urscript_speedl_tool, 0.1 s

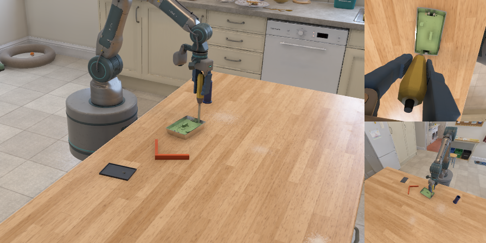R 90 745 1826, -1 100 -1, -71 0 71, 30. Base. Camera 914, 1 44 90, 100 -3 0

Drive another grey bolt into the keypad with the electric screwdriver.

speedl(in_tool([-0.002, 0.002, 0.007, 0.00, 0.00, 0.00]), a=5)
rq_move(197)
set_base([0.000, 0.000, 0.00])
